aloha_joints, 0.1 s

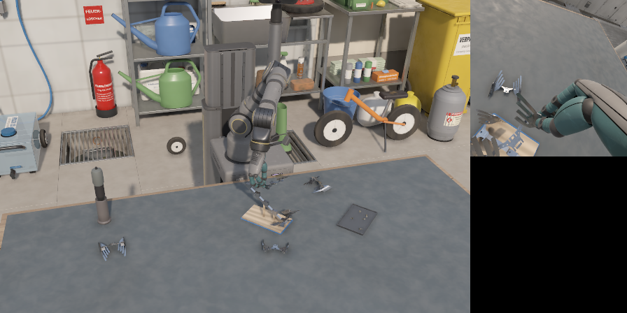R joints -55 29 -81 96 27 61 27, 497 -62 948, -9 31 -95, 59 -75 -30, 0, tips 13 32 105, 18 42 106, 3 43 105. Torso joints 430. Base. Camera 1736 -502 1843, -82 23 -52, 26 96 1
[-0.967, 0.511, -1.411, 1.667, 0.465, 1.057, 0.464, 0.00, 0.013, 0.032, 0.105, 0.018, 0.042, 0.106, 0.003, 0.043, 0.105, 0.430, 0.000, 0.000, 0.000]

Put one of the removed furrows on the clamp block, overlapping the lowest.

[-0.996, 0.443, -1.375, 1.710, 0.468, 0.989, 0.314, 0.00, 0.014, 0.042, 0.101, 0.017, 0.038, 0.104, 0.004, 0.041, 0.104, 0.431, 0.000, 0.000, 0.000]
